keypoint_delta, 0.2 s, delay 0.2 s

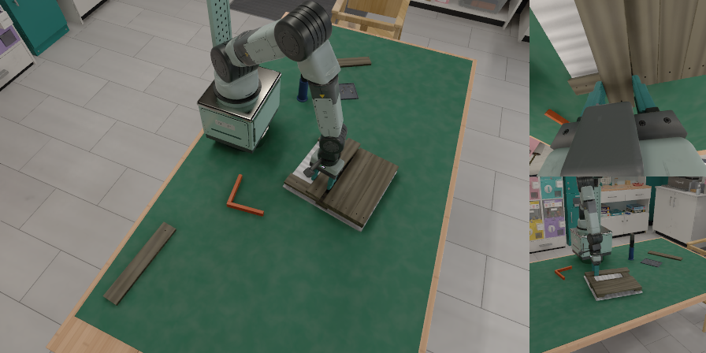R 195 1014 671, 0 100 0, 80 0 -60, 51. Camera 1108, 0 83 56, 100 0 0

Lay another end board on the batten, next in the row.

R508512504506501493492501508
